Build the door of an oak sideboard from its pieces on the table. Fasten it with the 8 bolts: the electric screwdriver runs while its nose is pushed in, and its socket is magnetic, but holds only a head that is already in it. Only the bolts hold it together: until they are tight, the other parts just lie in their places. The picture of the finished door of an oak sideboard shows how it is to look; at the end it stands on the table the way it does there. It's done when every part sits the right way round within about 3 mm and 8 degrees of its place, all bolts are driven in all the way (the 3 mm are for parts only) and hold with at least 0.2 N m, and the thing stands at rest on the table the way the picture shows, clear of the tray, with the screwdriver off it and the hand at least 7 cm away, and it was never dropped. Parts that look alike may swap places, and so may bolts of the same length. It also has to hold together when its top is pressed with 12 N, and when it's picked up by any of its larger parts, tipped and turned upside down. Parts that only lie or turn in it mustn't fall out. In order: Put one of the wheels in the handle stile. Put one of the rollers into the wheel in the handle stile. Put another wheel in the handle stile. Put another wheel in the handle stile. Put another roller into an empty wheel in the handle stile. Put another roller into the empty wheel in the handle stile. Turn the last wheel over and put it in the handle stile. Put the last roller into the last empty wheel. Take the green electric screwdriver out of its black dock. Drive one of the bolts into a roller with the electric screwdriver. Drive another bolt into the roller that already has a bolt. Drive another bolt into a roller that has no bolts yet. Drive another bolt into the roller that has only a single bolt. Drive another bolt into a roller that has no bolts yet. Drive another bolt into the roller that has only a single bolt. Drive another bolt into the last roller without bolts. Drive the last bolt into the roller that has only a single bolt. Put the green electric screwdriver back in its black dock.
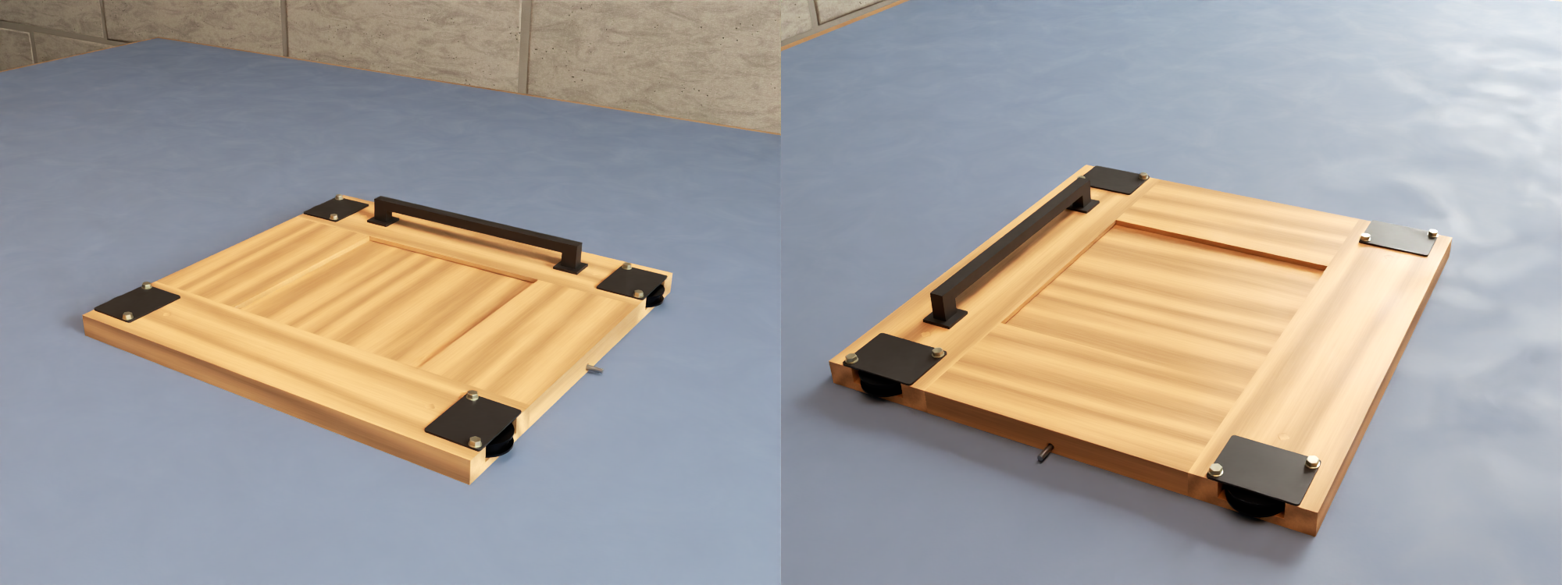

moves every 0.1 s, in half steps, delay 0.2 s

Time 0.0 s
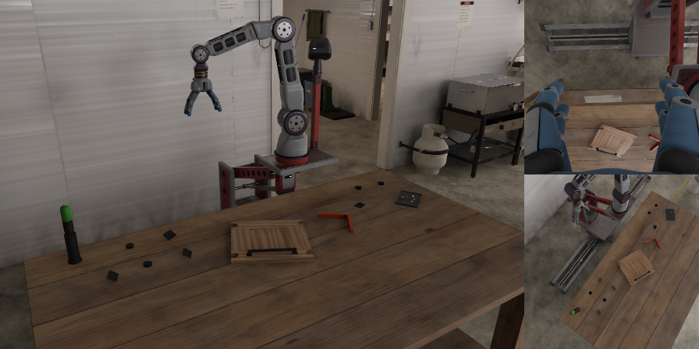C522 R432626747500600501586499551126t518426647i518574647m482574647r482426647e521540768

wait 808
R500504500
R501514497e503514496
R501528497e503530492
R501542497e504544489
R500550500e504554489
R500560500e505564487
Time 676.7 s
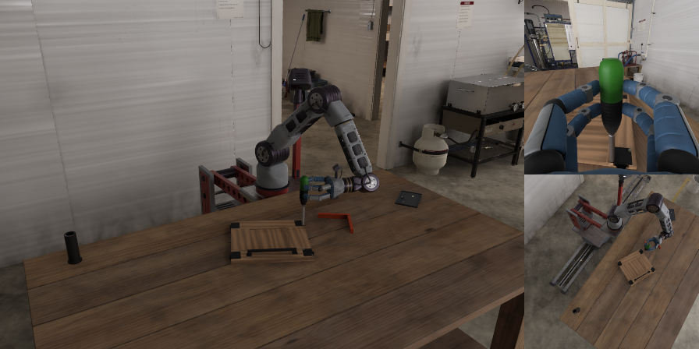C522 R542677641402502482482498598024t518480646i518521646m482520646r482480645e563602695

R500506500i501458475m501460477r501541476
Ri501458476m501460477r501541476
Ri501458476m501460477r501541476
Ri501458475m501460477r501541476
Ri501458475m501460477r501541476
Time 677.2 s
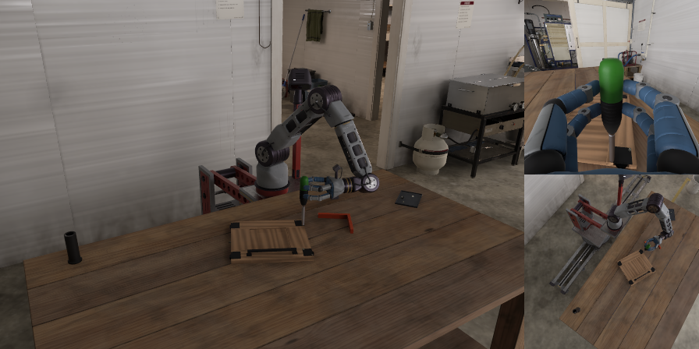C522 R542677641402502482482498598024t518480646i518521646m482520646r482480645e563602695

Ri501458476m501460477r501541476
Ri501458476m501460477r501541476
Ri501458476m501460477r501541476
R500504500i501458475m501460477r501541476
Ri501458475m501460477r501541476
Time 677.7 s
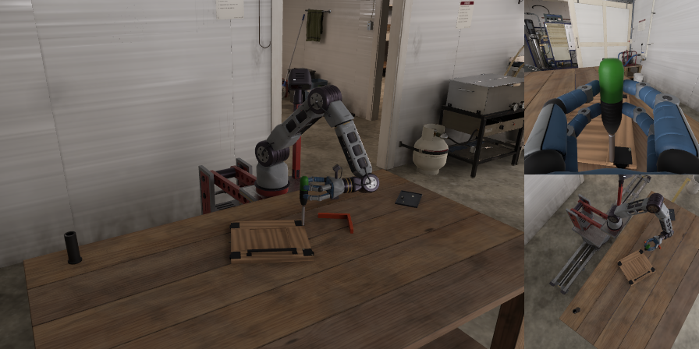C522 R542677641402502482482498598024t518480646i518521646m482520646r482480645e563602695

Ri501458476m501460477r501541476
R500504500i501458476m501460477r501541476
Ri501458476m501460477r501541476
Rt499531484i501458475m501460477r501541476
R500504500i501458475m501460477r501541476
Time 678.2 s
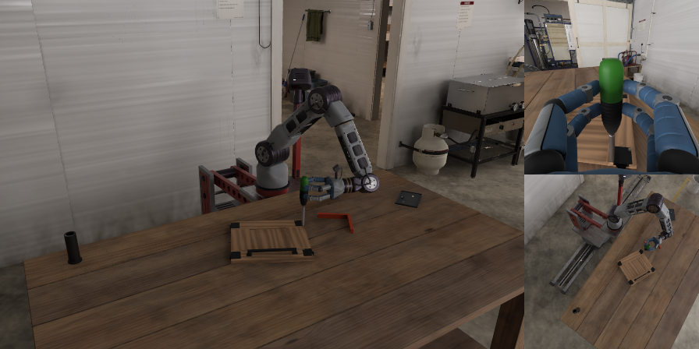C522 R542677641402502482482498598024t518480646i518521646m482520646r482480645e563602695

Rt500529485i501455473m501457474r501539478
Ri501455472m501457473r501538478
Ri501455472m501457474r501539478
Ri501455472m501457474r501539478
Ri501456474m501458475r501539478
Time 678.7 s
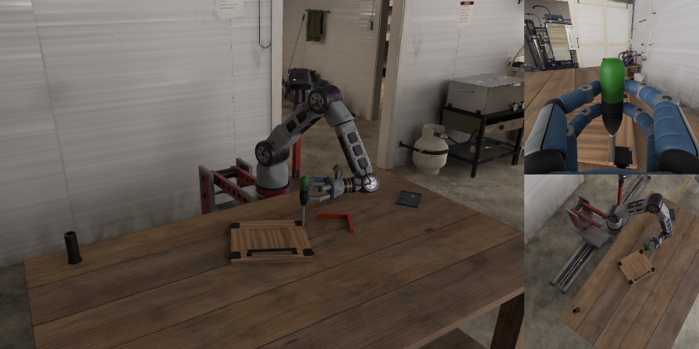C522 R542677641402502482482498598024t518482645i518522647m482521646r482481645e563602695

Ri501456473m501458474r501539477
Ri501455473m501458475r501539478
Ri501455473m501458475r501539478
Ri501455473m501458475r502539478
Ri501456473m501458474r502539478
Ri501456473m501458474r502539478
Ri501455472m502458474r502539478
Ri501455472m502458474r502539478
Ri501456473m502458475r502539478
Ri502456473m502458474r502539478
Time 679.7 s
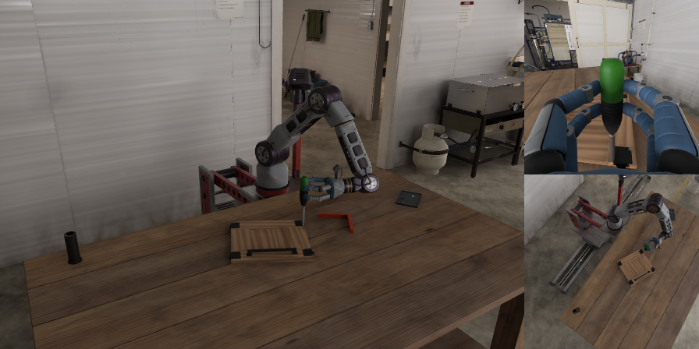C522 R542677641402502482482498598024t518481645i518522646m482521646r482480645e563602695

Ri502456473m502458475r502539478
Ri502456473m502458475r502539478
Ri502456472m502458474r502539478
Ri502456472m502458474r502539478
Ri502456473m502458474r502539478
Ri502456474m502458475r502539478
Ri502456474m502458475r502539478
Ri502456473m502458474r502539478
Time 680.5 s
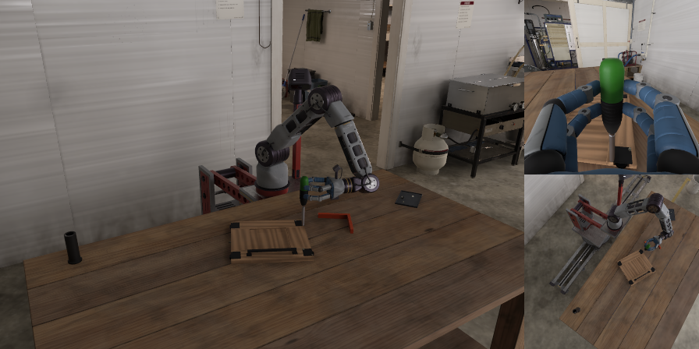C522 R542677641402502482482498598024t518481645i518521646m482521646r482480645e563602695

Ri502456473m502458474r502539478
Ri502456473m502458474r502539478
Ri502456473m502458474r502539478
Ri502456473m502458474r502539478
Ri502456473m502458474r502539478
Ri502456473m502458474r502539478
Ri502456473m502458474r502539478
Ri502456473m502458474r502539478
Ri502456473m502458474r502539478
Ri502456473m502458474r502539478
Ri502456473m502458474r502539478
Ri502456473m502458474r502539478
Rt499529486i502456473m502458474r502539479
Ri502456473m502458474r502539479
Ri502456472m502458474r502539478
Ri502456473m502459475r502540478
Rt500530485i502457473m502459475r502540478
Ri502457473m502459475r502540478
Ri502457474m502459475r502540478
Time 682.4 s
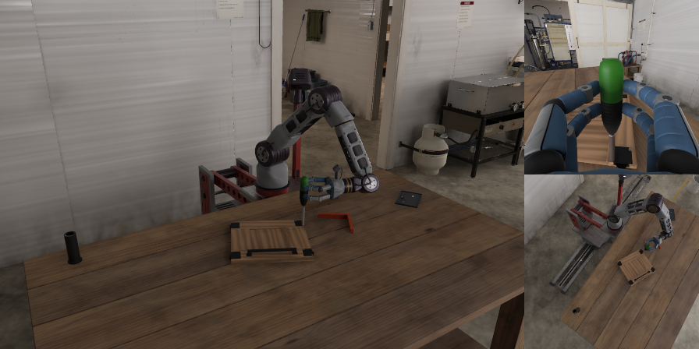C522 R542677641402502482482498598024t518480646i518521646m482520646r482480645e563602695

Ri502457474m502459475r502540478
Ri502457473m502459475r502540478
Ri502457473m502459475r502540478
R498504501501500497500i502457473m502459475r502540478
R491498500501500493500i502457474m502459475r502540478
R481494498503500488500i502457474m502459475r502540478
R469496495505500478500i502457474m502459475r502540478
R461500492506500471500i501457473m502459475r502540478
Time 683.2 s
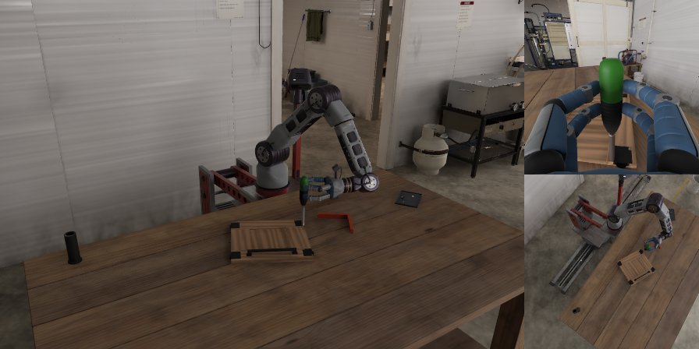C522 R541677641402504482482499598024t518480646i518521646m482520646r482480645e562601696

R456502492507500468500i501457473m502459475r502540478
R459504493507500468500i501457474m501459475r502540478
R459504493508500470500i501457474m501459476r502540478
R463504493507500472500i501457473m501459475r502540477
R471502494503500479500i501457473m501459475r502540477
